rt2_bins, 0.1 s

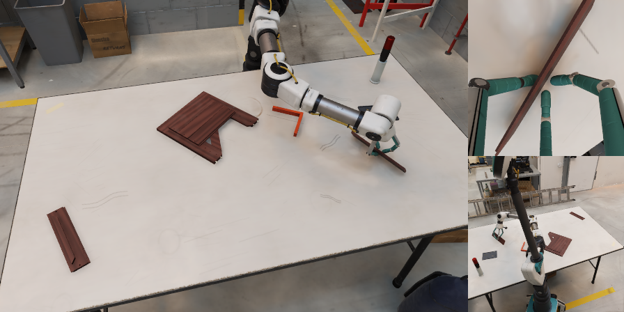R 655 -473 781, 19 34 -92, 47 79 39, 18, tips 0 -18 198, 12 7 198, -13 7 198. Base. Camera 456 -1519 1783, -23 61 -76, 93 36 1

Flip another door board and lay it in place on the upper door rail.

0 127 127 128 131 126 128 211 128 128 128 128 128 128 128 128 128 128 128 128
